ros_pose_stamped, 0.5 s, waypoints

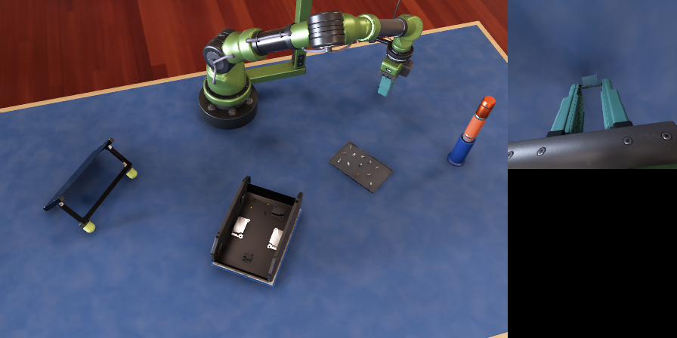R 79 453 43, -2 -2 -100, -65 76 0, 26. Camera 962 -178 1086, -55 15 -82, 26 97 0
pose: {position: {x: 0.0786, y: 0.4528, z: 0.0432}, orientation: {x: 0.347, y: -0.938, z: 0.007, w: 0.015}}
gripper: {position: 0.0261}

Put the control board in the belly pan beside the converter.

pose: {position: {x: 0.0990, y: 0.4049, z: 0.0425}, orientation: {x: 0.330, y: -0.885, z: 0.116, w: 0.309}}
gripper: {position: 0.0195}
